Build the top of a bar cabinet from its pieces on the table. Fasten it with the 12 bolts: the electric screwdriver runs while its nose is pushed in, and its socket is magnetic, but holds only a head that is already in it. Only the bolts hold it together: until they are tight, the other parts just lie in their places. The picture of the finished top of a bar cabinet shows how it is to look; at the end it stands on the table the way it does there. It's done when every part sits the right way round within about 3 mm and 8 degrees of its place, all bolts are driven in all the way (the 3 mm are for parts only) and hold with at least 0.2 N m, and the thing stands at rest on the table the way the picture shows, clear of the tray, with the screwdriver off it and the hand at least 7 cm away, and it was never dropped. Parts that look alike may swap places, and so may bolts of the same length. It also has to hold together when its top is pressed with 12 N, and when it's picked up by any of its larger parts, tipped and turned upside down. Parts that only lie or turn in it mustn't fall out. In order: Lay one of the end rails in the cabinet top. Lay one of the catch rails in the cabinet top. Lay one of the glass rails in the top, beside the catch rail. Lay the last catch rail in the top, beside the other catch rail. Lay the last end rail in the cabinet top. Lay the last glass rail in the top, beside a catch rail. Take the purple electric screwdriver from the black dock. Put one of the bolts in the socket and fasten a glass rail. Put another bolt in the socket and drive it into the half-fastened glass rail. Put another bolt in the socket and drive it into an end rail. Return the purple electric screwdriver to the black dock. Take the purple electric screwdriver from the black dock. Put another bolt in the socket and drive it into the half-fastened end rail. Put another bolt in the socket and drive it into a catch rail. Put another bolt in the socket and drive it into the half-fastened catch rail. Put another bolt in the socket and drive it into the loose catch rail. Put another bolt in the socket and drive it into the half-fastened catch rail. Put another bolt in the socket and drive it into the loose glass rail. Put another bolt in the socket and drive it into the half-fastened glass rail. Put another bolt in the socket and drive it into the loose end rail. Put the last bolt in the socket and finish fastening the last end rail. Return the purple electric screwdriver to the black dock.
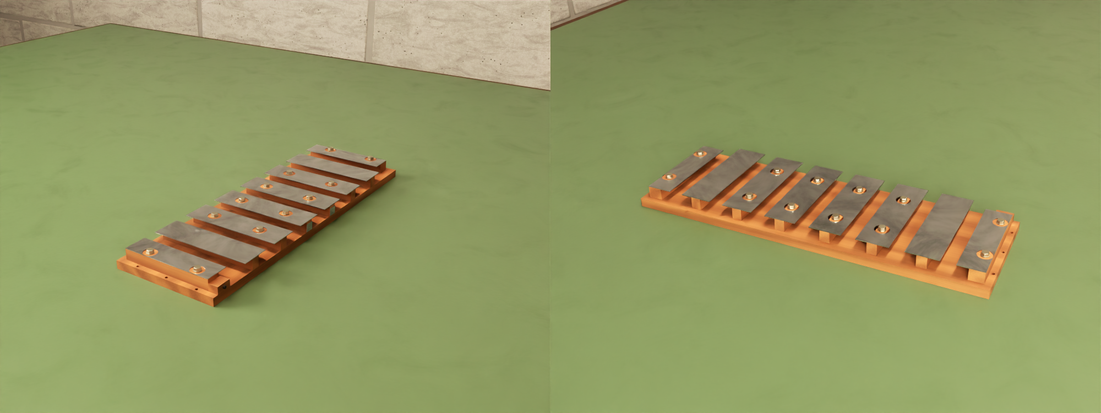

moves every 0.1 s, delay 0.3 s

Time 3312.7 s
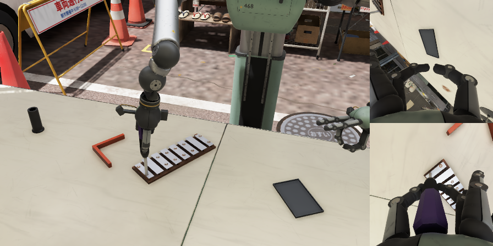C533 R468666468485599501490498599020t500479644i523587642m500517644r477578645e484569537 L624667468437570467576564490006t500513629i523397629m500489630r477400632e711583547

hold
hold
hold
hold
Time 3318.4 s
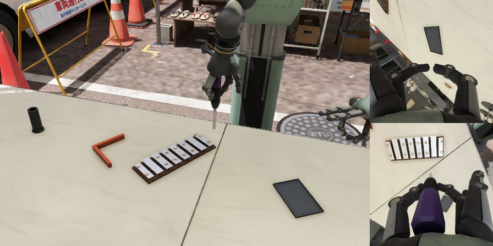C533 R524627485492599514576497565020t500479644i523587642m500517644r477578645e497527539 L624655468437570467577564490006t500513629i523397629m500489630r477400632e711568547

R499476502e500476494 L499476501e497479498
R499482501e500482493 L499483501e497485499
R499490501e500489493 L500491501
Le497498499
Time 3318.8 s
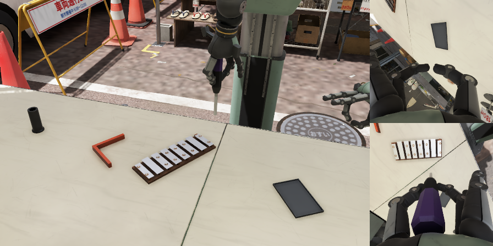C533 R524614486492599513575497566020t500479644i523587642m500517644r477578645e497515539 L623642468437570467576564490006t500513629i523397629m500489630r477400632e711557547

R500499502
hold
hold
hold
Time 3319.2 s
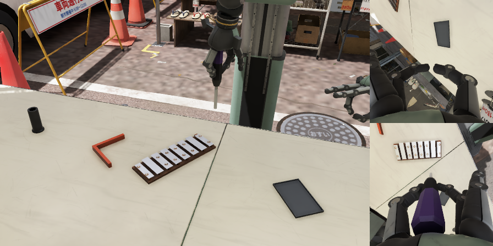C533 R524611485492599514576497565020t500479644i523587642m500517644r477578645e497512538 L623639468437570467576564490006t500513629i523397629m500489630r477400632e711554547

hold
hold
hold
B500499500
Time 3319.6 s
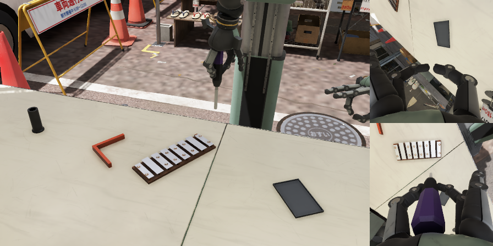C533 R524611485492599514575497566020t500479644i523587642m500517644r477578645e497512538 L624639468437570467576564490006t500513629i523397629m500489630r477400632e711554547

B500494500
B500486500
B499477500
B499469500
B499462499
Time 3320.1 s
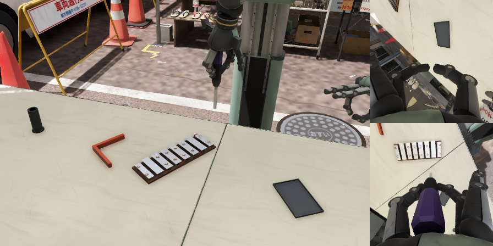C533 R522611486491599514575497566020t500479644i523587642m500517644r477578645e494512539 L622639468437570467576564490006t500513629i523397629m500489630r477400632e708554548

B499455499
B499450500
B499445500
B499440499
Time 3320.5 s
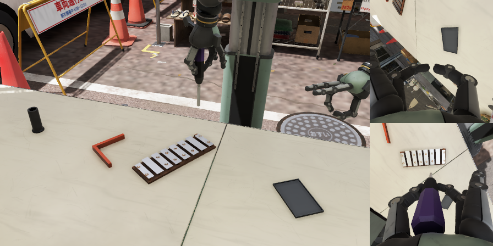C533 R505611491492599514576497565020t500479644i523587642m500517644r477578645e478511544 L605639474437570467576564490006t500513629i523397629m500489630r477400632e692554552

B499436499
B498433499
B498431499
B498430499
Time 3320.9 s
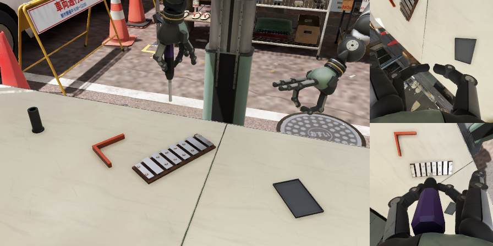C533 R484611497492599514576497565020t500479644i523587642m500517644r477578645e460512549 L584639480437570467576564490006t500513629i523397629m500489630r477400632e674554558

B499431500
B499433500
B498433499
B498437499
